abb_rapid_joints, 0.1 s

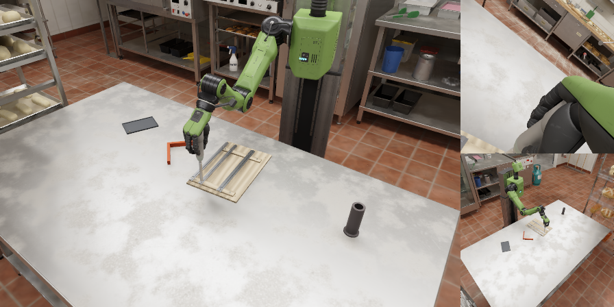R joints 48 10 83 -93 8, 679 -253 163, 2 -4 -100, 97 -23 3, 22, tips 16 20 124, 24 57 125, 7 57 125, -11 44 57. Torso joints 613. Base. Camera 1528 187 845, -75 -29 -59, -36 93 0
MoveAbsJ [47.5,9.7,83.0,-92.7,7.7], vmax, fine, tool0;
g_MoveTo 21.9;
Set_thumb [15.6,20.1,124.3];
Set_index [23.6,56.7,124.9];
Set_middle [6.7,57.4,124.7];
Set_ring [-10.8,43.7,56.6];
Set_torso [613.3];
Set_base [0.0,0.0,0.0];

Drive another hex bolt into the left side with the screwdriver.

MoveAbsJ [47.0,9.7,82.8,-92.0,7.7], vmax, fine, tool0;
g_MoveTo 7.5;
Set_thumb [14.6,32.6,121.8];
Set_index [22.1,52.1,123.3];
Set_middle [6.4,52.8,122.7];
Set_ring [-9.9,43.6,55.2];
